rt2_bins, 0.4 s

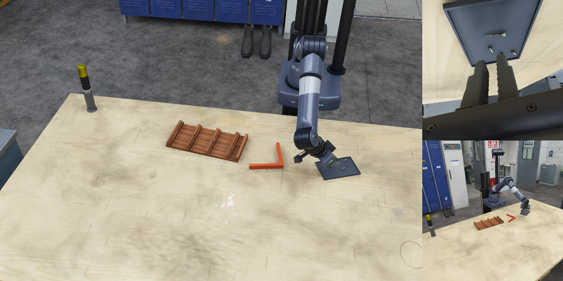R 580 142 57, -37 54 -76, -83 -56 0, 13. Base. Camera 1846 -49 1256, -73 -16 -67, -20 98 -2

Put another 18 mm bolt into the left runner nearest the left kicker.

0 128 132 127 131 130 130 225 128 128 128
